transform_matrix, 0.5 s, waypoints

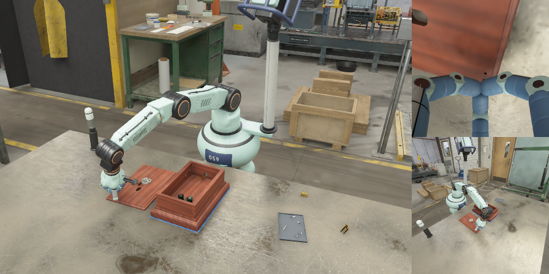R 579 -231 32, -27 -21 -94, 91 -38 -18, 0, tips 0 -7 132, 7 4 133, -6 4 132. Base. Camera 1561 565 907, -82 -34 -45, -39 92 2
matrix: 0.324 0.906 -0.272 0.579 0.899 -0.384 -0.210 -0.231 -0.294 -0.177 -0.939 0.032; gripper: 0.000; thumb: 0.000 -0.007 0.132; index: 0.007 0.004 0.133; middle: -0.006 0.004 0.132
base: 0.000 0.000 0.000

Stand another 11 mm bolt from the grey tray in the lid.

matrix: 0.316 0.910 -0.270 0.579 0.902 -0.376 -0.212 -0.230 -0.294 -0.176 -0.939 0.024; thumb: 0.000 -0.003 0.129; index: 0.000 0.000 0.127; middle: 0.000 0.000 0.127
